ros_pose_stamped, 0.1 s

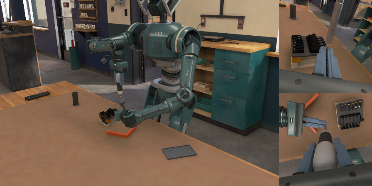R 381 20 278, 0 0 -100, 2 -100 0, 35. L 384 29 112, -40 -91 -15, -92 40 0, 2. Base. Camera 1211 1233 722, -59 -74 -33, -77 63 -3
right_pose: {position: {x: 0.3810, y: 0.0197, z: 0.2783}, orientation: {x: -1.000, y: -0.012, z: 0.001, w: 0.001}}
right_gripper: {position: 0.0346}
left_pose: {position: {x: 0.3842, y: 0.0292, z: 0.1117}, orientation: {x: 0.413, y: -0.635, z: 0.358, w: 0.546}}
left_gripper: {position: 0.0016}
base: {forward: 0.0000, left: 0.0000, turn_left: 0.000}

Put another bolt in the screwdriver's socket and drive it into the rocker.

right_pose: {position: {x: 0.3815, y: 0.0194, z: 0.2715}, orientation: {x: -1.000, y: -0.012, z: -0.001, w: 0.001}}
right_gripper: {position: 0.0003}
left_pose: {position: {x: 0.3842, y: 0.0292, z: 0.1127}, orientation: {x: 0.413, y: -0.635, z: 0.358, w: 0.546}}
left_gripper: {position: 0.0000}
base: {forward: 0.0001, left: 0.0000, turn_left: 0.000}
